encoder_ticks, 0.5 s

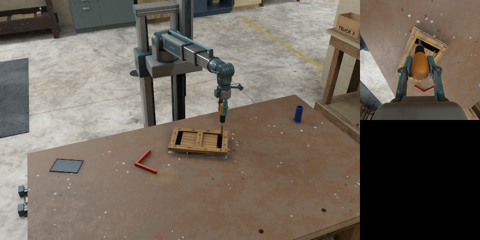R joints -9 96 114 114 0 -95 97, 727 107 210, 1 -1 -100, 100 4 1, 34. Torso joints 640. Base. Camera 2134 -567 1209, -79 25 -56, 31 95 -2
1944,3136,114,114,2044,965,3151,34,640,0,0,2048

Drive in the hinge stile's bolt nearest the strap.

1935,3164,111,112,2039,937,3160,0,640,0,0,2048
